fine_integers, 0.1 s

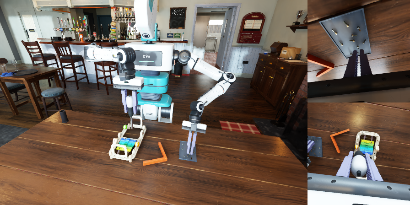R 511 10 289, -1 0 -100, 0 -100 0, 34. L 457 324 30, 49 -6 -87, 12 99 0, 8. Base. Camera 1101 245 644, -88 -18 -45, -20 98 1
51147,963,28946,-31368,34,100,3436,45667,32368,2973,1582,26152,-451,809,0,0,0

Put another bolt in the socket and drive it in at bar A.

51126,953,29041,-31367,35,97,2438,45667,32368,2172,1584,26143,-447,905,1,0,0
